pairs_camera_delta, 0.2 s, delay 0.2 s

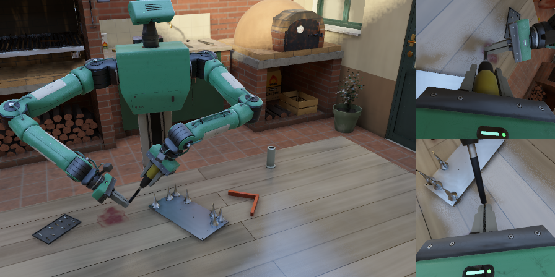R -307 241 1351, 72 63 28, -1 42 -91, 2. L -216 145 1306, -60 73 34, -70 -68 21, 34. Base. Camera 1637, -2 -91 -42

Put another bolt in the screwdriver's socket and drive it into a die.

R: position x=+0 y=+0 z=+0 rotation rx=+0.0 ry=+0.0 rz=-0.1 grip=-2 | L: position x=+1 y=-1 z=+0 rotation rx=-2.1 ry=+2.5 rz=+1.4 grip=-34 | base forward=+0 left=+0 turn_left=+0.0
